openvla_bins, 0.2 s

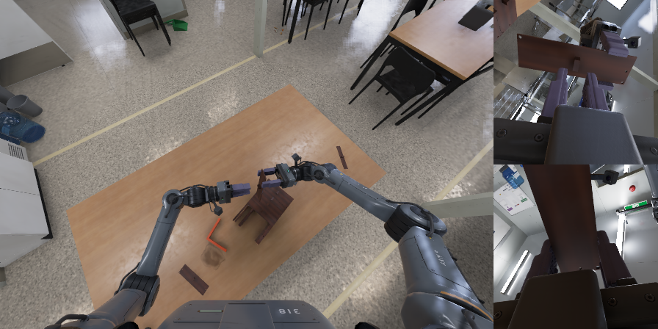R 65 58 670, -97 13 -23, 25 72 -65, 49. L 2 103 695, 97 -12 23, 8 -69 -72, 22. Base. Head 0 68. Camera 1035, 0 -38 -93

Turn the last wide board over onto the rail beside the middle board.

128 128 128 128 128 128 107 134 126 130 128 128 128 59 128 128 128 128 128
